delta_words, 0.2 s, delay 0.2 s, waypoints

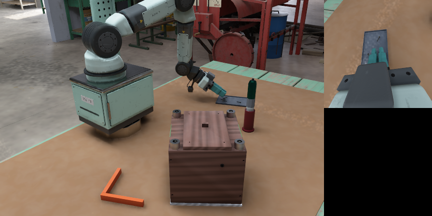R 263 587 1310, 80 57 -19, -23 0 -97, 9. Camera 634, -2 45 89, 100 4 0

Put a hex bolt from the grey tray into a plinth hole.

R down 5 near 1 ccw 1 open 1
